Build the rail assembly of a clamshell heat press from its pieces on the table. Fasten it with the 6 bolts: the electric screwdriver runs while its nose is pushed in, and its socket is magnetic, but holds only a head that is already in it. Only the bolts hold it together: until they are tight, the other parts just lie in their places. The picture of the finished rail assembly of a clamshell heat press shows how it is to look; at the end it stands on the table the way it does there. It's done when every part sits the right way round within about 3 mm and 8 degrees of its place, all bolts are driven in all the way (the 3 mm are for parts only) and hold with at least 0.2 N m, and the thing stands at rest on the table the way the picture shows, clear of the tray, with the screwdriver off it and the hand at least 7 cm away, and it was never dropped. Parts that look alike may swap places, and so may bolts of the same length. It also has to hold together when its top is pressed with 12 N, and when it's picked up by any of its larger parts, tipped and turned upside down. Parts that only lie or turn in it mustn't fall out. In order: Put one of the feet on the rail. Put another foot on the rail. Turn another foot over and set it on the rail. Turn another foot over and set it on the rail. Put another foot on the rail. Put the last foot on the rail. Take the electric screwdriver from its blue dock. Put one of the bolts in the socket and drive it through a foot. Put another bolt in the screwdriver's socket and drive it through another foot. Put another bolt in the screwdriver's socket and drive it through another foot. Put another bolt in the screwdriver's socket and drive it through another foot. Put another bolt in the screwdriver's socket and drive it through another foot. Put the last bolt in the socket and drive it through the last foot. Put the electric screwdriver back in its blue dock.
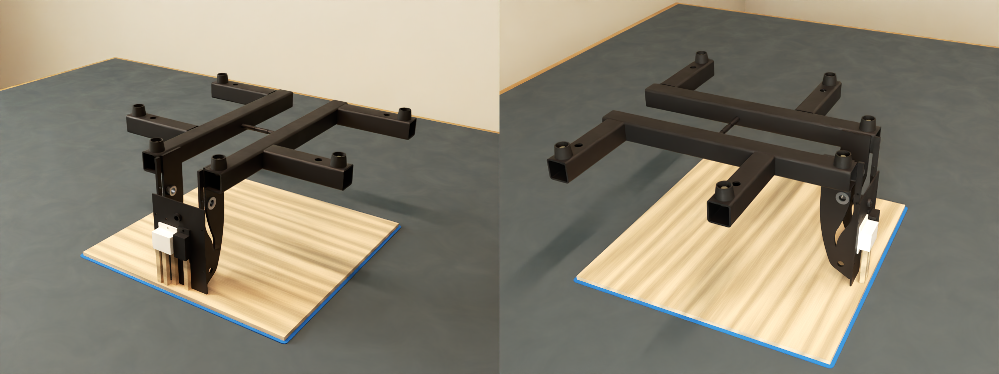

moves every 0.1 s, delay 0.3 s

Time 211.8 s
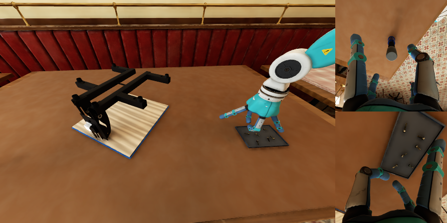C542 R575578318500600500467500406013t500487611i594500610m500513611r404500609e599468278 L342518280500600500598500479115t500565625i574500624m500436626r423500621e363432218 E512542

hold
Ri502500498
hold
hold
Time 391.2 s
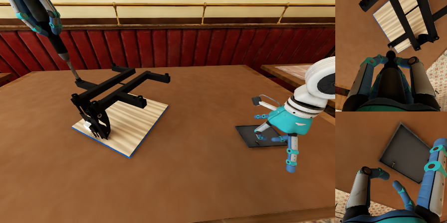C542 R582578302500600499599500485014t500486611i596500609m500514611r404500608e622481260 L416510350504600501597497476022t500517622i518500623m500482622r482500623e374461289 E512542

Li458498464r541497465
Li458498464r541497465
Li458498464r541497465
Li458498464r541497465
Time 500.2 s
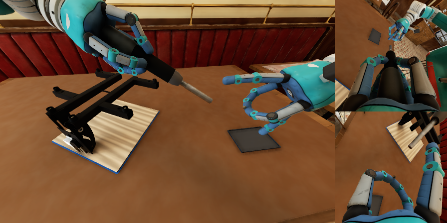C542 R543540297431571514520500598000t500495610i587500615m500505611r413500615e633489241 L490515305587545482544411491022t500517623i517500623m500482622r483500623e376488288 E512542

Lt501474482i458494461m503540467r540494466
Lt501474482i458494461m503540467r539494466
Lt501474483i458494462m503540467r540494466
Lt501474483i458494462m503540467r540494466
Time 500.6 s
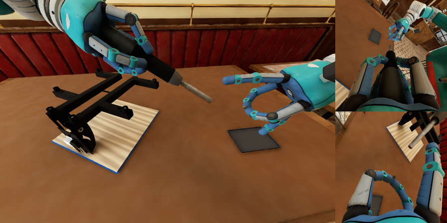C542 R543540297431571514520500598000t500495610i587500615m500505611r413500615e633489241 L490515305587545482544411491022t500517623i517500623m500482622r483500623e376488288 E512542

Lt501474483i458494462m503540467r540494466
L501498499t501474482i458494461m503540467r539494466
L506498499502501499500t501474482i458494461m503540467r539494466
L513499500505503499500t501474483i458494462m503540467r539494466
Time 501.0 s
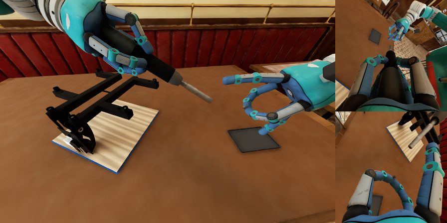C542 R543540297431571514520500598000t500495610i587500615m500505611r413500615e633489241 L490515305587545482544411491022t500517623i517500623m500482622r483500623e376488288 E512542

L522499500508505498500t501474483i458494462m503540467r540494466
L528500499510505497500t501474482i458494461m503540467r539494466
L527502498508504498500t501474482i458494461m503540467r539494466
L521503497504502499500t501474483i458494462m503540467r539494466
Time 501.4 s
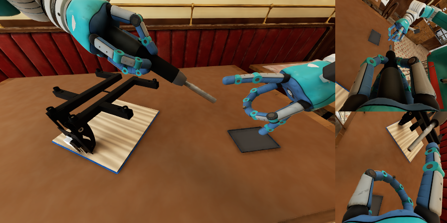C542 R543540297431571514520500598000t500495610i587500615m500505611r413500615e633489241 L494516306587545481543411485022t500517623i517500623m500482622r482500623e381491291 E512542

L514502498t501474483i458494462m503540467r540494466
L509501497t501474483i458494462m503540467r539494467
L505499497t501474483i458494461m503540467r539494466
Lt501474483i458494461m503540467r539494466
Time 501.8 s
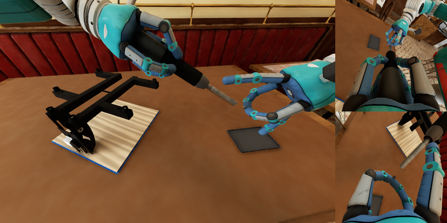C542 R543540297431571514520500598000t500495610i587500615m500505611r413500615e633489241 L504518305587545481540412474022t500517623i517500623m500482622r482500623e388494296 E512542

L500498499t501474483i458494461m503540467r539494466
Lt501474483i458494462m503540467r539494467
R500498499 Lt501474483i458494462m503540467r539494467
Lt501474483i458494461m503540467r539494466
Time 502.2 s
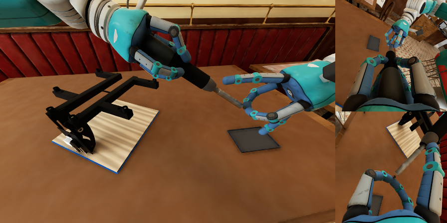C542 R543540297431571514520500598000t500495610i587500615m500505611r413500615e633489241 L506518305587545481540412474022t500517623i517500623m500482622r482500623e390494297 E512542

Lt501474483i458494461m503540467r539493466
Lt501474483i458494462m503540467r539493467
Lt501474483i458494462m503540467r539493467
Lt501474483i458494462m503540467r539493467
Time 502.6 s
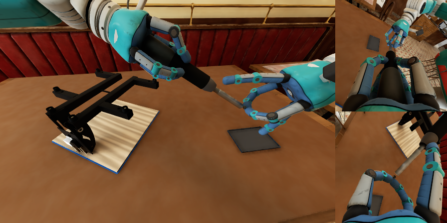C542 R543540297431571514520500598000t500495610i587500615m500505611r413500615e633489241 L506519305587545481540412474022t500517623i517500623m500482622r482500623e390494297 E512542

Lt501474483i458494461m503540467r539493466
Lt501474483i458494461m503540467r539493466
Lt501474483i458494462m503540467r539493467
L500497499t501474483i458494462m503540467r539493467
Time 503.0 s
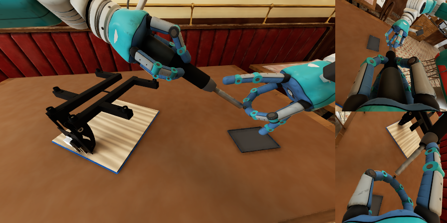C542 R543540297431571514520500598000t500495610i587500615m500505611r413500615e633489241 L506519305587545481540412475022t500517623i517500623m500482622r482500623e390494297 E512542

L502497499t501474483i458494462m503540467r539493467
L503498498t501474483i458494461m503540467r539493466
L502498498t501474483i458494461m503540467r539493466
Lt501474483i458494462m503540467r539493467
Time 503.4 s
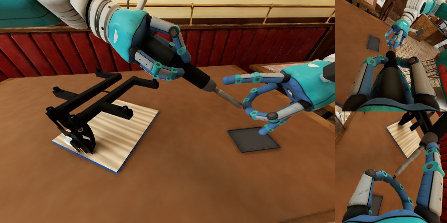C542 R543540297431571514520500598000t500495610i587500615m500505611r413500615e633489241 L507519305587545481540412474022t500517623i517500623m500482622r482500623e390494297 E512542

L501497499t501474483i458494462m503540467r539493467
Lt501474483i458494462m503540467r539493467
Rt500504497 L501498499t501474482i458494461m503540466r539493466
L501498499t501474482i458494461m503540466r539493466
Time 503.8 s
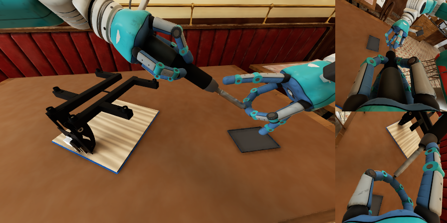C542 R543540297431571514520500598000t500495610i587500615m500505611r413500615e633489241 L507519304587545481540412475022t500517623i517500623m500482622r482500623e391494297 E512542

L501497499t501474483i458494462m503540467r539493467
Lt501474483i458494462m503540468r539493467
Lt501474482i458494461m503540467r539493466
Lt501474483i458494462m503540467r539493467
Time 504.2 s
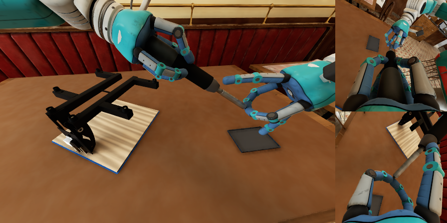C542 R543540297431571514520500598000t500495610i587500615m500505611r413500615e633489241 L508519304587545481540412475022t500517622i517500623m500482622r482500623e391494297 E512542

Lt501474483i458494462m503540467r539493467
Lt501474483i458494462m503540467r539493467
Lt501474483i458494462m503540467r539493467
Lt501474483i458494462m503540467r539493467
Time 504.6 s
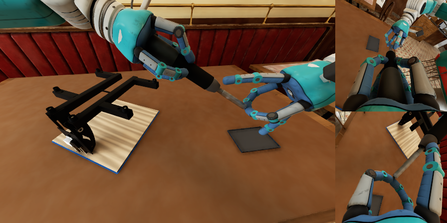C542 R543540297431571514520500598000t500495611i587500615m500505611r413500615e633489241 L508519304587545481540412475022t500517623i517500623m500482622r482500623e391494298 E512542

Lt501474483i458494462m503540467r539493467
Lt501474483i458494462m503540467r539493467
Lt501474483i458494462m503540467r539493467
L500498499t501474483i458494462m503540467r539493467
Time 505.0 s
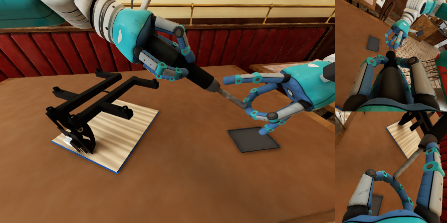C542 R543540297431571514520500598000t500495611i587500615m500505611r413500615e633489241 L508519304587545481540412474022t500517623i517500623m500482622r482500623e391494298 E512542

L501499499t501474483i458494462m503540467r539493467
L502500498t501474483i458494462m503540467r539493467
L502500498t501474483i458494462m503540467r539493467
L502500499t501474483i458494462m503540467r539493467
